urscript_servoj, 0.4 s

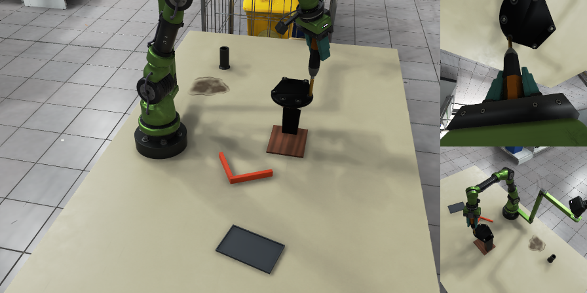R joints 14 14 22 76 -18 88 -63, 466 76 342, 27 25 -93, -68 73 0, 35. Camera 465 -1109 898, -19 77 -61, 97 23 -1
servoj([0.2526, 0.2451, 0.3908, 1.3215, -0.3167, 1.5323, -1.1071])
rq_move(160)

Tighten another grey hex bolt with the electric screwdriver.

servoj([0.2541, 0.2457, 0.3913, 1.3294, -0.3090, 1.5228, -1.1052])
rq_move(251)
